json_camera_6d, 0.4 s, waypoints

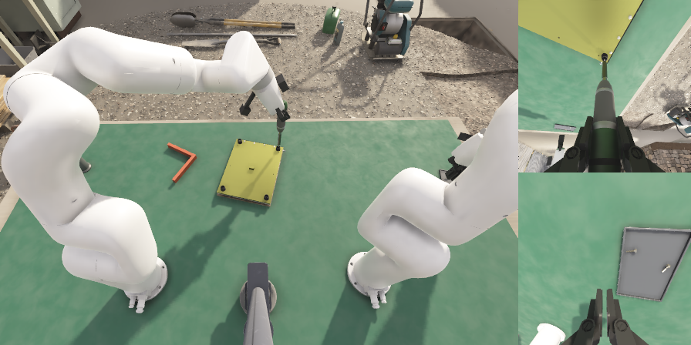R 649 1 836, -21 63 74, 96 28 3, 5. L 73 -199 813, 45 39 80, -22 -82 53, 29. Camera 795, 0 -55 -84
{"right": {"position": [0.649, 0.001, 0.836], "rotation": [0.184, -0.722, 0.667, 0.961, 0.276, 0.034], "gripper": 0.005}, "left": {"position": [0.073, -0.199, 0.813], "rotation": [-0.865, 0.416, 0.282, -0.222, -0.820, 0.528], "gripper": 0.029}}

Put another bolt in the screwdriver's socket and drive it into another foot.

{"right": {"position": [0.725, 0.026, 0.839], "rotation": [0.451, -0.676, 0.583, 0.890, 0.392, -0.234], "gripper": 0.008}, "left": {"position": [0.073, -0.199, 0.812], "rotation": [-0.865, 0.416, 0.283, -0.221, -0.820, 0.528], "gripper": 0.000}}
